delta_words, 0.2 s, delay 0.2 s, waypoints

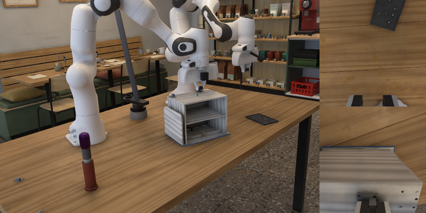R 175 367 1461, -1 100 0, 90 0 43, 7. L 459 336 1687, 0 100 0, -76 0 -65, 24. Camera 1343, -2 30 96, 100 6 0

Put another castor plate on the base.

R down 5 away 1 cw 1 close 7 L up 1 tipaway 0
